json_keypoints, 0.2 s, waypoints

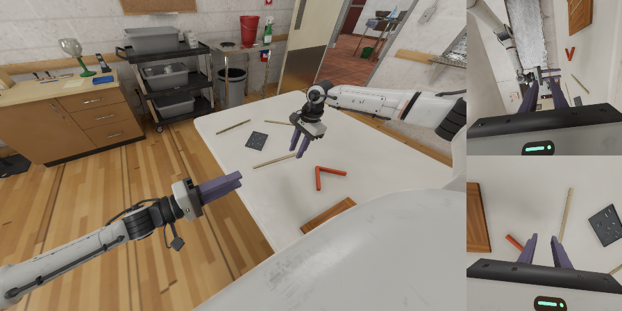R 434 -497 123, 0 0 -100, 99 -12 0, 36. L 368 -169 217, 0 -100 -1, -1 1 -100, 30. Base. Head -28 46. Camera 141 -38 591, 61 -33 -72, -47 -88 0
{"right": {"points": [433.7, -496.7, 242.8, 405.7, -493.4, 122.8, 461.8, -500.0, 122.8]}, "left": {"points": [368.3, -49.5, 217.4, 367.9, -169.3, 191.5, 368.3, -169.6, 241.7]}, "base": [0.0, 0.0, 0.000], "head": [-0.489, 0.803]}

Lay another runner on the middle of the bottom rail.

{"right": {"points": [454.8, -497.6, 220.8, 426.7, -494.4, 100.8, 482.8, -500.9, 100.8]}, "left": {"points": [368.6, -49.5, 217.2, 368.2, -169.3, 191.4, 368.6, -169.6, 241.5]}}
